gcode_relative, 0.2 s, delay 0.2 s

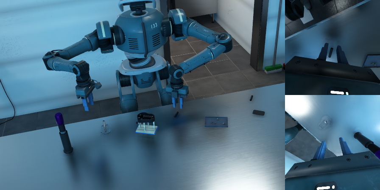R 441 -355 173, 0 0 -100, 88 -47 1, 44. L 394 105 37, 0 0 -100, 57 82 0, 28. Base. Camera 1921 -257 1130, -84 10 -54, 18 98 -10

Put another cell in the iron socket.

T2 G91 G1 X4.1 Y-2.6 Z-3.0 A-1.4 B-2.3 C-0.5 S21.9
